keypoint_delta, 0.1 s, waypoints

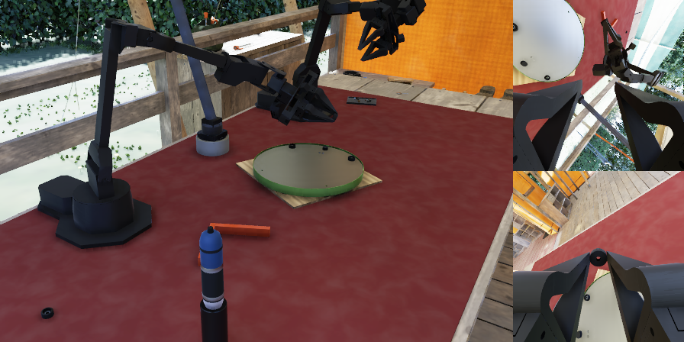R 179 386 1120, 86 45 -25, -48 52 -71, 20. L 275 266 1280, -72 56 -41, -35 -81 -48, 39. Camera 589, 0 43 90, 100 0 0

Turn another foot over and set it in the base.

R507496561511462497523459500 L534546491484469508469473510
